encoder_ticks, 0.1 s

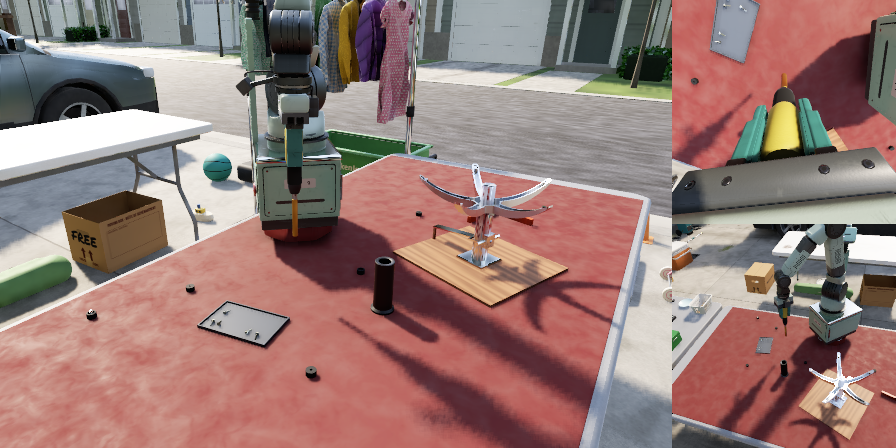R joints 66 6 -33 134 4 42 -101, -40 -336 297, -1 1 -100, 2 100 1, 34. Camera -134 -1239 548, 18 90 -40, 98 -19 1
2795,2118,1671,3572,2097,2522,903,34

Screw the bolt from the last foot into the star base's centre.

2873,2160,1637,3550,2131,2509,797,0
